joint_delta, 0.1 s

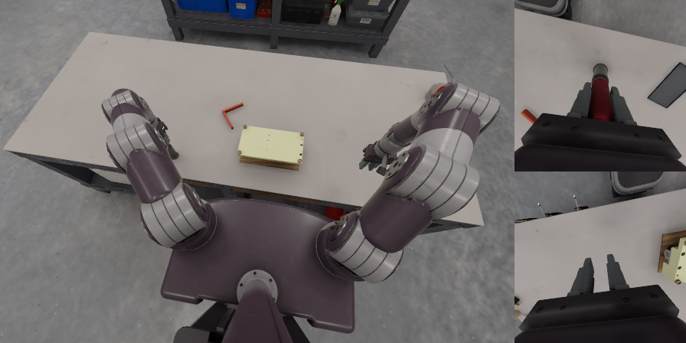R joints 27 43 35 79 0 23 -27, 426 -369 215, -1 1 -100, 0 100 1, 27. L joints 42 75 19 45 0 42 -41, 443 525 148, -2 -1 -100, 0 100 -1, 34. Torso joints 897. Base. Camera 0 9 989, 39 6 -92, 16 -99 0

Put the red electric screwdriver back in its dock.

L502489504508504495496490 B500500500
